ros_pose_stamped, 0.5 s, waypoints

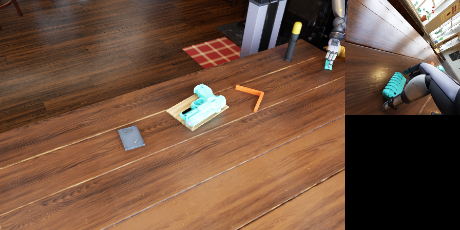R 609 -238 22, 3 -6 -100, 58 -81 6, 57, tips 13 -8 104, 12 85 105, 6 37 62, -8 34 55. Base. Camera 1388 -1652 884, -64 38 -67, 50 86 1
pose: {position: {x: 0.6094, y: -0.2380, z: 0.0217}, orientation: {x: 0.952, y: 0.304, z: 0.004, w: 0.031}}
gripper: {position: 0.0568}
thumb: {thumb_x: 0.0129, thumb_y: -0.0083, thumb_z: 0.1040}
index: {index_x: 0.0123, index_y: 0.0852, index_z: 0.1050}
middle: {middle_x: 0.0056, middle_y: 0.0370, middle_z: 0.0624}
ring: {ring_x: -0.0084, ring_y: 0.0340, ring_z: 0.0553}
base: {forward: 0.0000, left: 0.0000, turn_left: 0.000}

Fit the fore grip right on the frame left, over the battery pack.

pose: {position: {x: 0.6088, y: -0.2397, z: 0.0090}, orientation: {x: 0.952, y: 0.304, z: 0.004, w: 0.032}}
gripper: {position: 0.0573}
thumb: {thumb_x: 0.0130, thumb_y: -0.0084, thumb_z: 0.1042}
index: {index_x: 0.0123, index_y: 0.0867, index_z: 0.1045}
middle: {middle_x: 0.0056, middle_y: 0.0371, middle_z: 0.0619}
ring: {ring_x: -0.0084, ring_y: 0.0342, ring_z: 0.0547}
base: {forward: 0.0000, left: 0.0002, turn_left: 0.000}
